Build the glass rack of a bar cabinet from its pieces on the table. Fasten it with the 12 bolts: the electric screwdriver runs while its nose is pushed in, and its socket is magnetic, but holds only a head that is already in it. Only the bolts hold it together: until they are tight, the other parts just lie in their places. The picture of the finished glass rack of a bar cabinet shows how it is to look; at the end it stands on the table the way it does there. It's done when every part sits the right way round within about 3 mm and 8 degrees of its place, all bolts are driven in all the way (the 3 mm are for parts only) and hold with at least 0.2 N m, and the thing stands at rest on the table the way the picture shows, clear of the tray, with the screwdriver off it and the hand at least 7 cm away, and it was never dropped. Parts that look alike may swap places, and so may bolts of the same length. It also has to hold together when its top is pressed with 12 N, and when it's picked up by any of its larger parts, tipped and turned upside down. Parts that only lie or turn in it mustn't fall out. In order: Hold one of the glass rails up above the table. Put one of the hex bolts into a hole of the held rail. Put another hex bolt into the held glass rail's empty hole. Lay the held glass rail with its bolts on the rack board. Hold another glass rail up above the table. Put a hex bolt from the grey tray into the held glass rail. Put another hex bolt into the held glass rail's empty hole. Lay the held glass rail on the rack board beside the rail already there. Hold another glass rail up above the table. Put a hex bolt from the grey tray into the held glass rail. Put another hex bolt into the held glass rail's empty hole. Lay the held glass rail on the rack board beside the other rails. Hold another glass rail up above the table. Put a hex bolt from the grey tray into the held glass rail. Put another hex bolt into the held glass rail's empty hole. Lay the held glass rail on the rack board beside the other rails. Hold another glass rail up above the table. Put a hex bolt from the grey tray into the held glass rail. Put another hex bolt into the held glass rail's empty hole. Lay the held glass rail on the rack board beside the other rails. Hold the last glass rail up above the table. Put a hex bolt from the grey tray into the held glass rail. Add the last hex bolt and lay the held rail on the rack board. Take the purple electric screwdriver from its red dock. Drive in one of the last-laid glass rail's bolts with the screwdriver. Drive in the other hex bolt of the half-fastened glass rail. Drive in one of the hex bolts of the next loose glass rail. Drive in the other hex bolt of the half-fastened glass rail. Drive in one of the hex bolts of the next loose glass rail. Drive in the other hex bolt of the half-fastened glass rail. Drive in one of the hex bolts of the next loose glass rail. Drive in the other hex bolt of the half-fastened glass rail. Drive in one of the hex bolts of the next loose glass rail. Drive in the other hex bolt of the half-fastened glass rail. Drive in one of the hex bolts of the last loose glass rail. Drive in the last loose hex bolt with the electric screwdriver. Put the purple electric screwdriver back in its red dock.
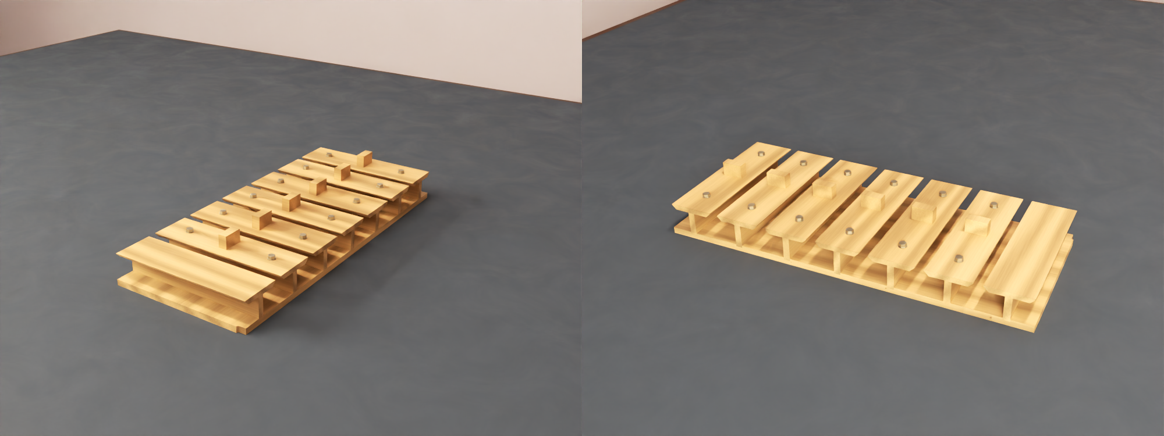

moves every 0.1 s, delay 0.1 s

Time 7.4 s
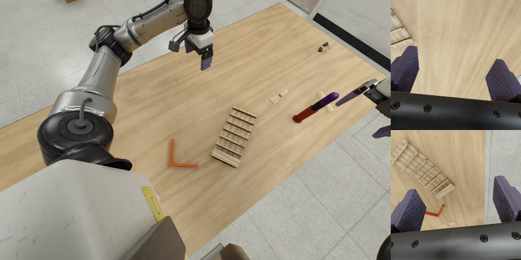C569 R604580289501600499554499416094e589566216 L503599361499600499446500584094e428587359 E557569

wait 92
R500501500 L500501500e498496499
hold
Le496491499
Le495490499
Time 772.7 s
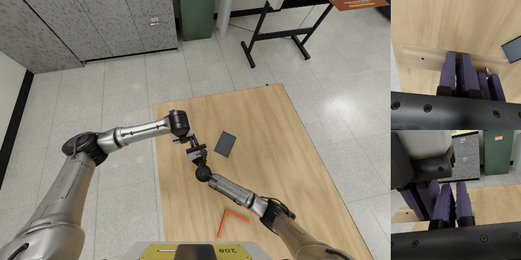C569 R492661305471488595596500529006e576659219 L482668302500600500597500525006e404620276 E500569

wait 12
R500501500
hold
R500502500
hold
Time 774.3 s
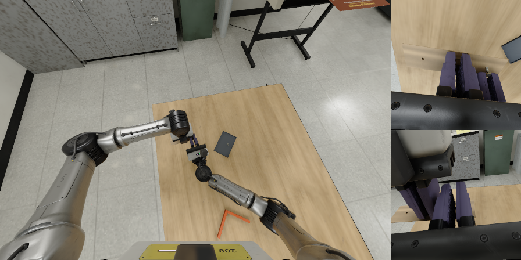C569 R493661305471488595596499529006e576659219 L482668302500600500597500525006e404620277 E500569

hold
hold
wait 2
Re496502493
hold
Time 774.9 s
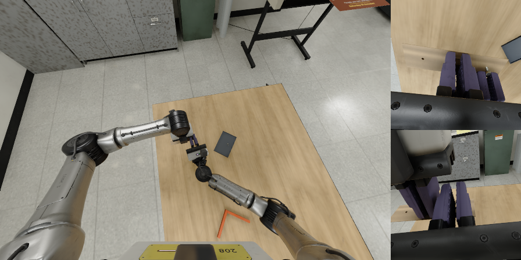C569 R493661305471488595596499529006e575660218 L482668302500600500597500525006e404620277 E500569

hold
hold
hold
hold
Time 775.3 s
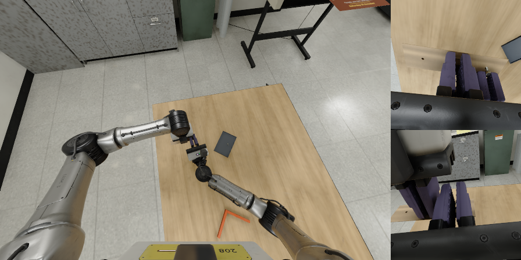C569 R493661305471488595596499529006e575660217 L482668302500600500597500525006e404620277 E500569

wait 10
R500501500
R500503500
R500503500500500500505
hold
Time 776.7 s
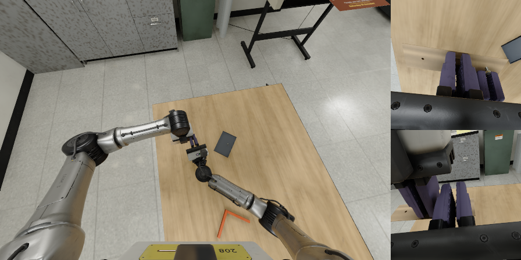C569 R493662305471488595596500529006e575660217 L482668302500600500597500525006e404620277 E500569

hold
hold
hold
hold
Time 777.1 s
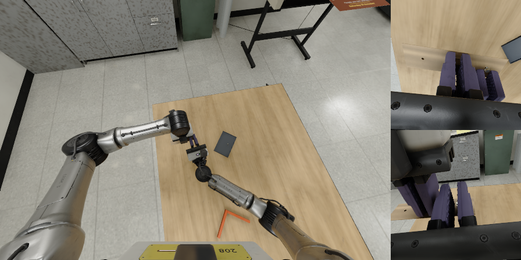C569 R493662305471488595596500529011e575660217 L482668302500600500597500525006e404620277 E500569

R501500499
R502500496
R503500491 L500500500500498500500
R505500485 L500500500500493500500
